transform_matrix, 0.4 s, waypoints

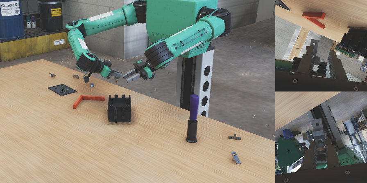R 405 -118 900, -87 15 -47, -28 -93 22, 17. L 362 -94 872, 87 -35 -36, 27 93 -25, 30. Camera 1588 1117 1479, -68 -63 -37, -68 73 1
right matrix: 0.403 -0.284 -0.870 0.405 -0.324 -0.933 0.155 -0.118 -0.856 0.220 -0.468 0.900; gripper: 0.017
left matrix: -0.418 0.270 0.867 0.362 -0.122 0.930 -0.348 -0.094 -0.900 -0.251 -0.356 0.872; gripper: 0.030

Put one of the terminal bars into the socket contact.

right matrix: 0.445 -0.285 -0.849 0.407 -0.286 -0.944 0.167 -0.115 -0.849 0.169 -0.501 0.909; gripper: 0.000
left matrix: -0.417 0.269 0.868 0.362 -0.122 0.930 -0.347 -0.094 -0.901 -0.251 -0.355 0.872
